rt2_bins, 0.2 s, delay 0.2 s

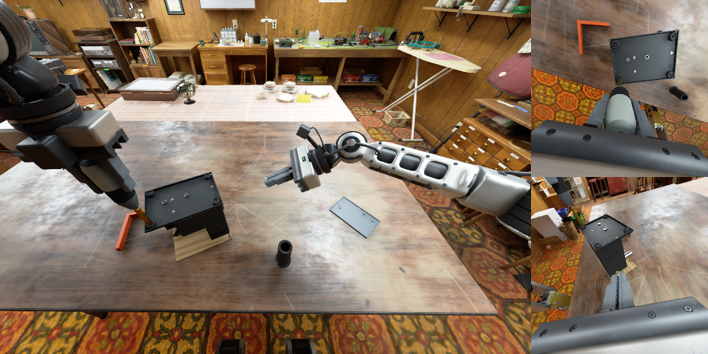R 440 -12 218, 0 86 -52, 100 0 0, 2. L 322 261 337, 0 1 -100, 9 -100 -1, 37. Base. Head 0 46. Camera 120 -1 564, 70 0 -72, 0 -100 0

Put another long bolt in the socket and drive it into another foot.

0 128 128 128 128 128 128 255 128 128 138 128 128 128 193 128 128 128 128 128
